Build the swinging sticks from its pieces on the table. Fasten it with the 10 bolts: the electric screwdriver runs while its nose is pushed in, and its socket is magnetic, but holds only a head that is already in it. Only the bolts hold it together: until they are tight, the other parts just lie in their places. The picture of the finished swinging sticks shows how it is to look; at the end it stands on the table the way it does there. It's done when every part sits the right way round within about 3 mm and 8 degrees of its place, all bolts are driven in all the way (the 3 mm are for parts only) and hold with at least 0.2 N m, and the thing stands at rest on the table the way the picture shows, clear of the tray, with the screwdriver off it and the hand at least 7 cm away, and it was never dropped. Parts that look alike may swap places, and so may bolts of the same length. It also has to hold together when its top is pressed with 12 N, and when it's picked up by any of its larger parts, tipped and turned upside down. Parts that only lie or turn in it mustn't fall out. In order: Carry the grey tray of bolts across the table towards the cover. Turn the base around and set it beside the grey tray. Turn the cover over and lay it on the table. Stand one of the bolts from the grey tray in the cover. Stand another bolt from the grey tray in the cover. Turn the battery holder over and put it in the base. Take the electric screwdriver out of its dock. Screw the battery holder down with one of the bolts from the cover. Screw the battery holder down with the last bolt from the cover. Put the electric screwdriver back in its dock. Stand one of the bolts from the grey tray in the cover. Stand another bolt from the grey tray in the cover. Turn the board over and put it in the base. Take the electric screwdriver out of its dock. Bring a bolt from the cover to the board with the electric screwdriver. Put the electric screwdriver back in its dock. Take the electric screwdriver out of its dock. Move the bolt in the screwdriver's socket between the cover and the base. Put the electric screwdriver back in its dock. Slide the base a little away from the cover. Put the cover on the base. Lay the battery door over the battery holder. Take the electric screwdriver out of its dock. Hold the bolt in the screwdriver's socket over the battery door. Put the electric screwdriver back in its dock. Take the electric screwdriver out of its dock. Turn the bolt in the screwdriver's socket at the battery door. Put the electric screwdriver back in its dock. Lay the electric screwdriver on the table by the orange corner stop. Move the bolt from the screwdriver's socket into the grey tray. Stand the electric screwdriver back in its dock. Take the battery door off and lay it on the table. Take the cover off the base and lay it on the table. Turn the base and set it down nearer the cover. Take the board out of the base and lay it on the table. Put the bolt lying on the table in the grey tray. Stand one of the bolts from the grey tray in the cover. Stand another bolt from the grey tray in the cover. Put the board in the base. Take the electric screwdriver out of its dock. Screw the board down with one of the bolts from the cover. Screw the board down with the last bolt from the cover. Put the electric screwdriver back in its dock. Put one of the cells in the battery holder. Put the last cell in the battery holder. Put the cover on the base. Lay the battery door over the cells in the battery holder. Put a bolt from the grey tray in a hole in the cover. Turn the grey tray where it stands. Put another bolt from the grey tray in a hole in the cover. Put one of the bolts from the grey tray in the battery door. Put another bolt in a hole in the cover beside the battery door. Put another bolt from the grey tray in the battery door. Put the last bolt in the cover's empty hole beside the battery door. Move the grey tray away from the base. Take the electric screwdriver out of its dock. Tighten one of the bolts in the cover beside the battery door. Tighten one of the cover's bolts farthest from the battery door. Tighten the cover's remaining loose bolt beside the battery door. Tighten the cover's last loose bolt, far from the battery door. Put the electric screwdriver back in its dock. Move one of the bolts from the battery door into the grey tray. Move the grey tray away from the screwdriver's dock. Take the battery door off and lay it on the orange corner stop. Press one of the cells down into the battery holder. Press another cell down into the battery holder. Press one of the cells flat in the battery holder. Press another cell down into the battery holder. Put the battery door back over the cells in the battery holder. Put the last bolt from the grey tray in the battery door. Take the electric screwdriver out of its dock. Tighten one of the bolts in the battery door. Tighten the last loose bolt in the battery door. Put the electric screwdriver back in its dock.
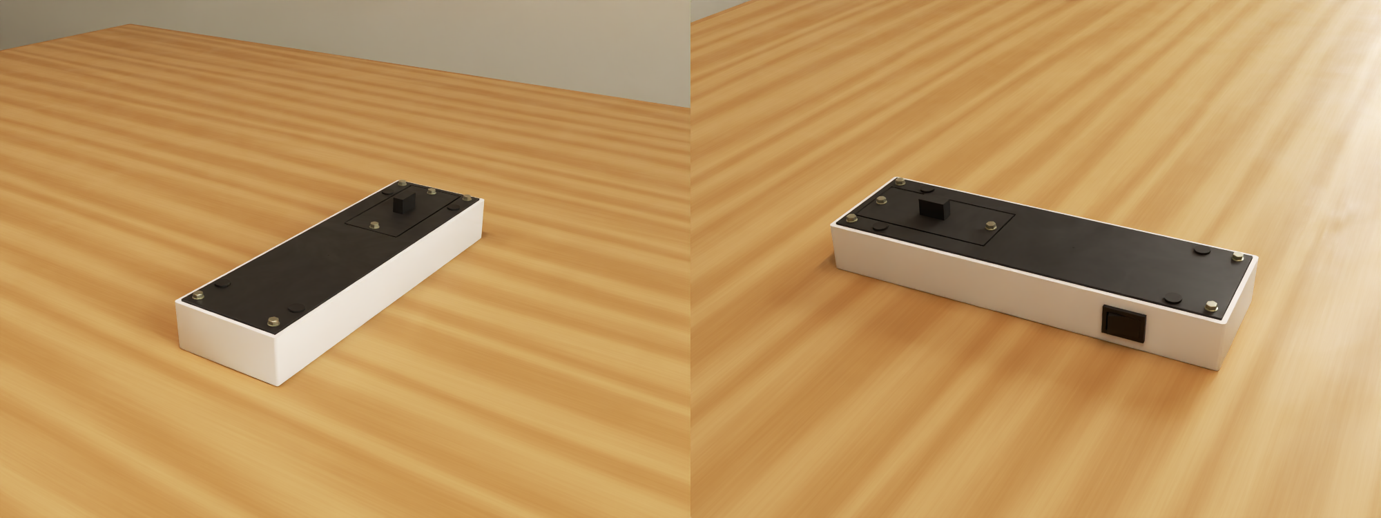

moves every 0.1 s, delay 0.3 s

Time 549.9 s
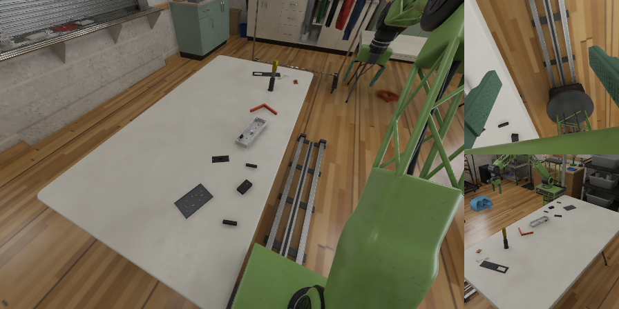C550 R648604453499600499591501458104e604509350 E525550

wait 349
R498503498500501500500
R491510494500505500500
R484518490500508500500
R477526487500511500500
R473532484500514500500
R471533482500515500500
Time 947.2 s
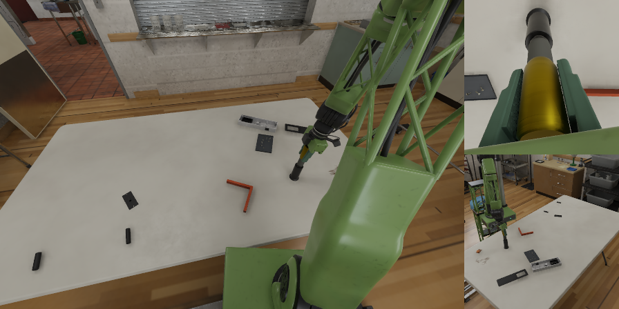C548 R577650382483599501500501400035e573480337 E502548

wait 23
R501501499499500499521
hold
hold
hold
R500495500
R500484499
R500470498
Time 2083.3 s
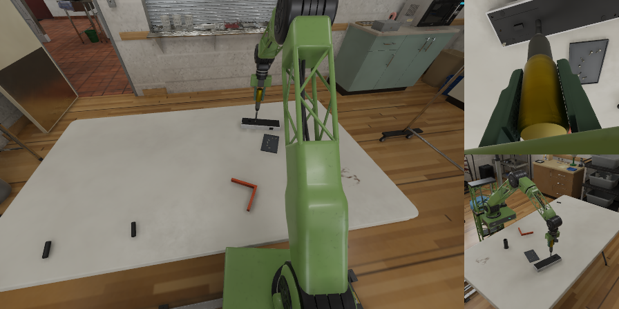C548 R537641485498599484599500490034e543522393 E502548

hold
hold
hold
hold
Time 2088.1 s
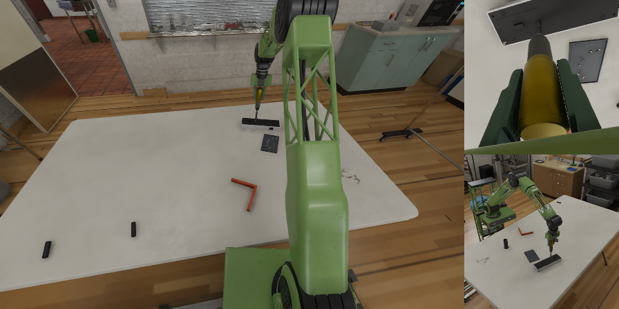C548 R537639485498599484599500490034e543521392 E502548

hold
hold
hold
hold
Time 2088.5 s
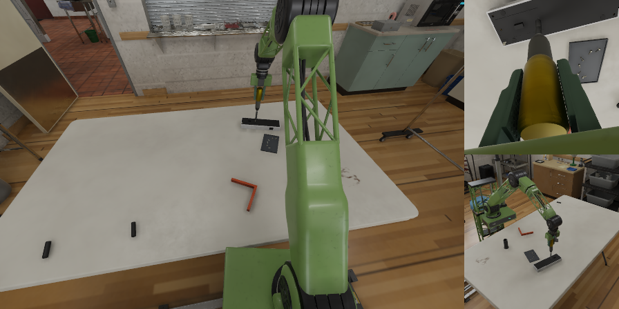C548 R537639485498599484599500490034e543521392 E502548

hold
hold
hold
hold
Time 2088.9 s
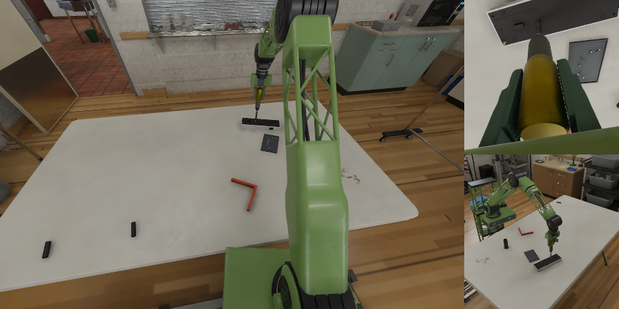C548 R537639485498599484599500490034e543521392 E502548

hold
hold
hold
hold
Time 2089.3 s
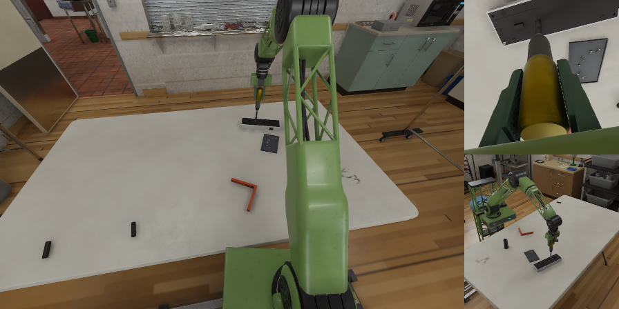C548 R537639485498599484599500490034e543521392 E502548

hold
hold
hold
hold
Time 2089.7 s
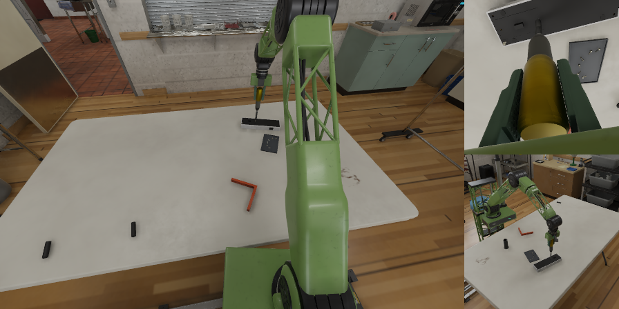C548 R537639485498599484599500490034e543521392 E502548

hold
hold
hold
hold
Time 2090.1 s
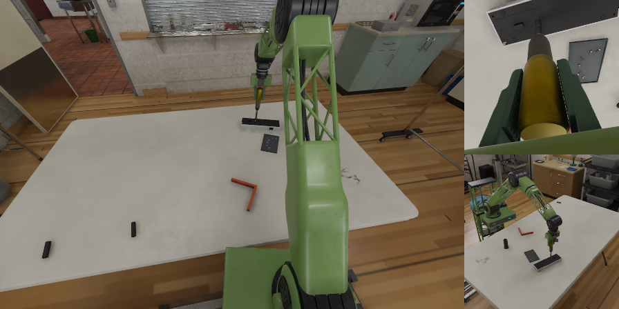C548 R537639485498599484599500490034e543521392 E502548

hold
hold
hold
hold
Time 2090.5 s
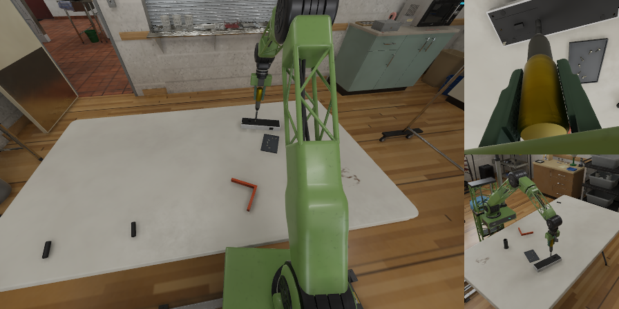C548 R537639485498599484599500490034e543521392 E502548

hold
hold
hold
hold
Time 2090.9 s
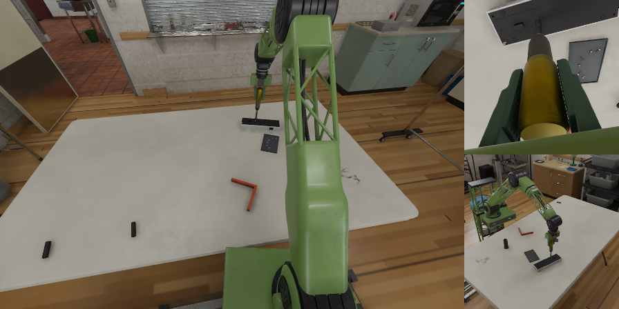C548 R537639485498599484599500490034e543521392 E502548

hold
hold
hold
hold
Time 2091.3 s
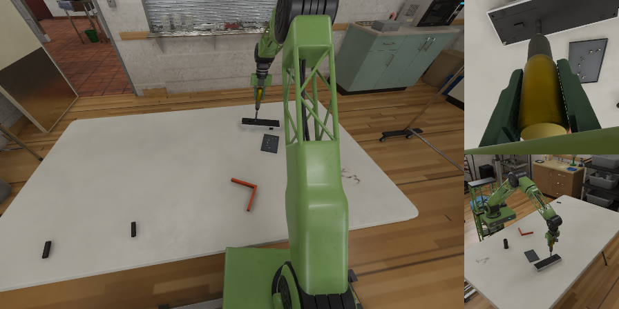C548 R537639485498599484599500490034e543521392 E502548

hold
hold
hold
hold
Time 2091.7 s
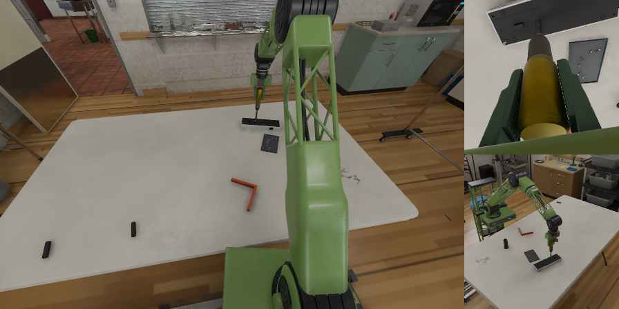C548 R537639485498599484599500490034e543521392 E502548

hold
hold
hold
hold
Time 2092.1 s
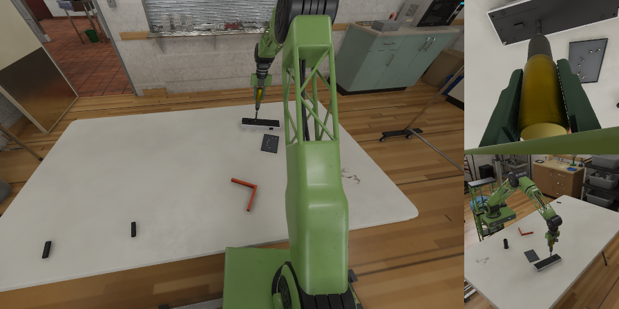C548 R537639485498599484599500490034e543521392 E502548

hold
hold
hold
hold
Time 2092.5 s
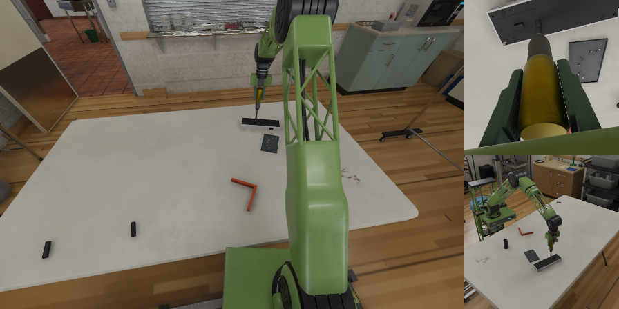C548 R537639485498599484599500490034e543521392 E502548

hold
hold
hold
hold
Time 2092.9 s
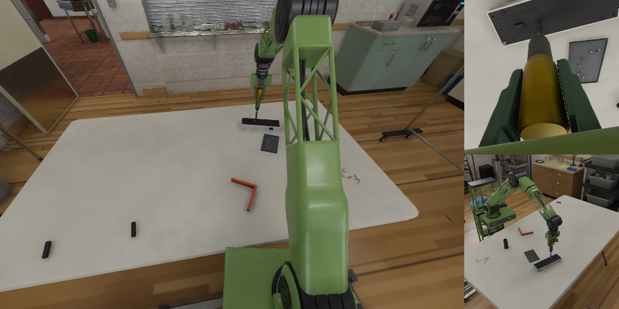C548 R537639485498599484599500490034e543521392 E502548

hold
hold
hold
hold
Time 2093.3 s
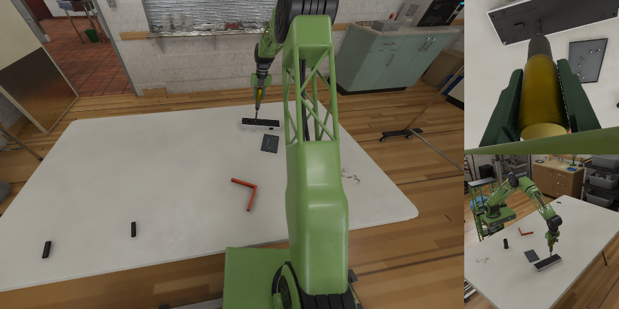C548 R537639485498599484599500490034e543521392 E502548

hold
hold
hold
hold
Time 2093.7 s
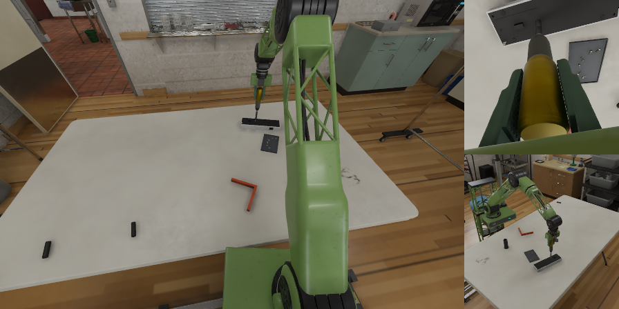C548 R537639485498599484599500490034e543521392 E502548

hold
hold
hold
hold
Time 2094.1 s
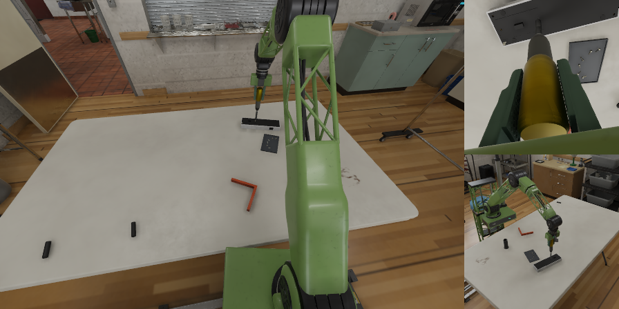C548 R537639485498599484599500490034e543521392 E502548

hold
hold
hold
hold
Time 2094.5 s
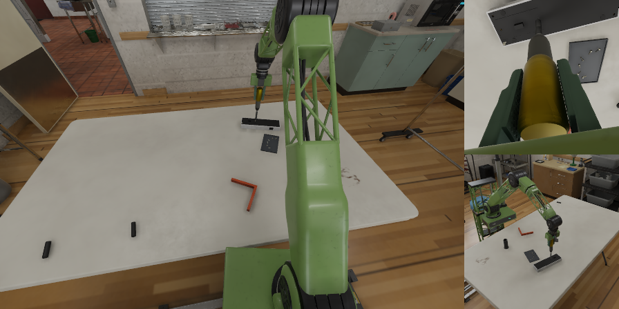C548 R537639485498599484599500490034e543521392 E502548

hold
hold
hold
hold
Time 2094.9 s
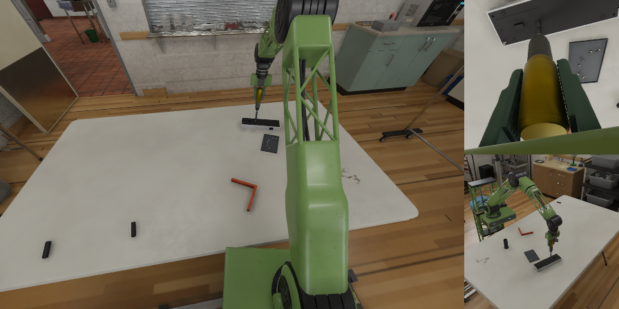C548 R537639485498599484599500490034e543521392 E502548

hold
hold
hold
hold
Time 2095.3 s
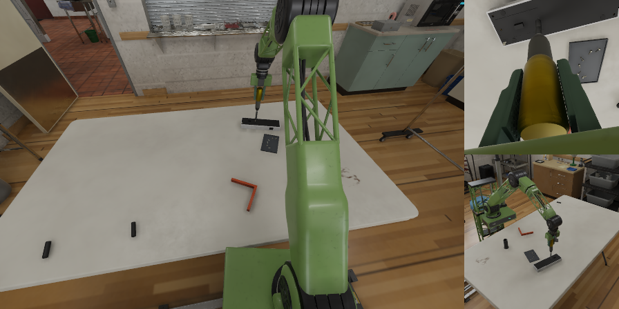C548 R537639485498599484599500490034e543521392 E502548

hold
hold
hold
hold
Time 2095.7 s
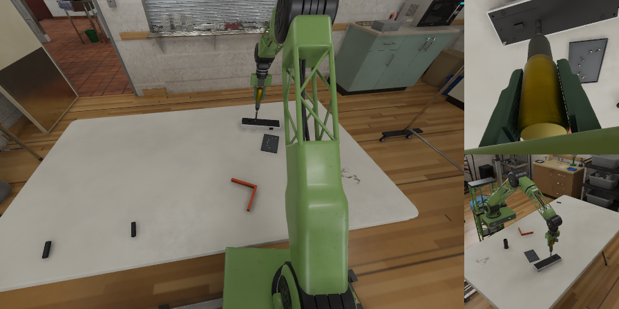C548 R537639485498599484599500490034e543521392 E502548

hold
hold
hold
hold
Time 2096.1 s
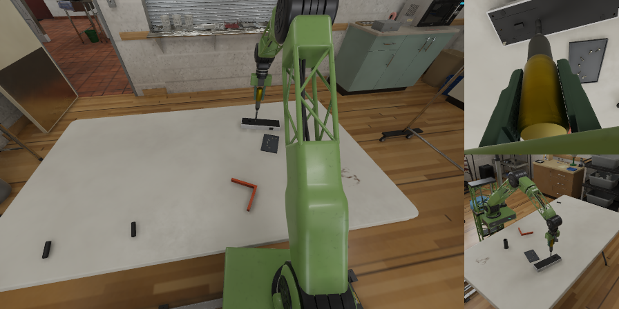C548 R537639485498599484599500490034e543521392 E502548

hold
hold
hold
hold
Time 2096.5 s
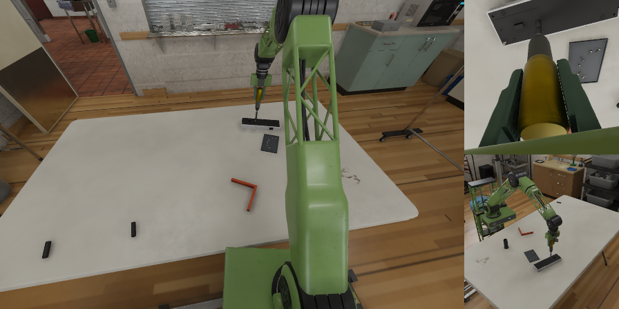C548 R537639485498599484599500490034e543521392 E502548

hold
hold
hold
hold
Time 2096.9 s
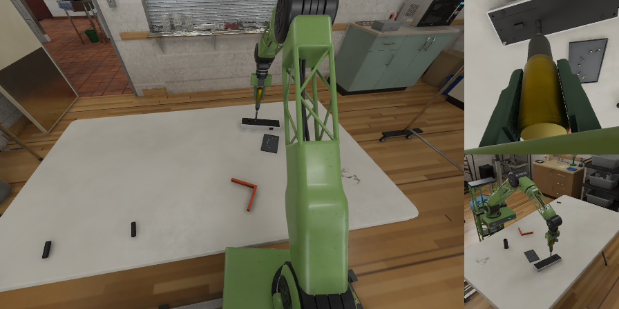C548 R537639485498599484599500490034e543521392 E502548

hold
hold
hold
hold
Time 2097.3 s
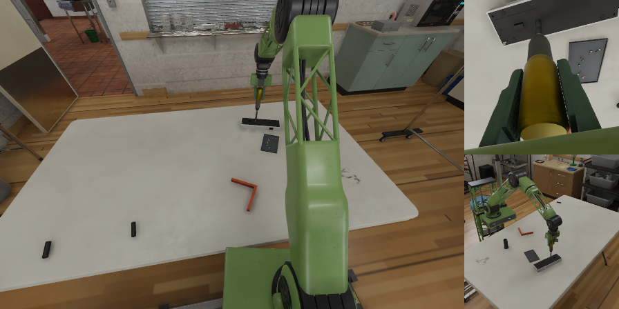C548 R537639485498599484599500490034e543521392 E502548

hold
hold
hold
hold
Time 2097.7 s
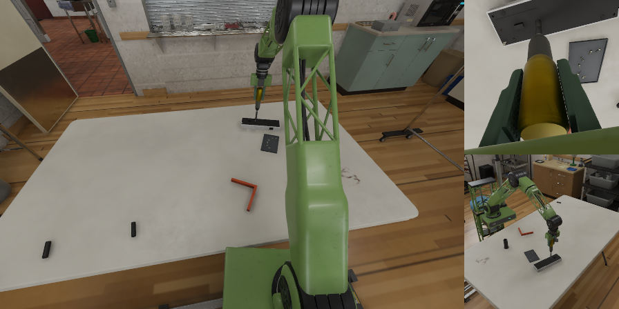C548 R537639485498599484599500490034e543521392 E502548

hold
hold
hold
hold
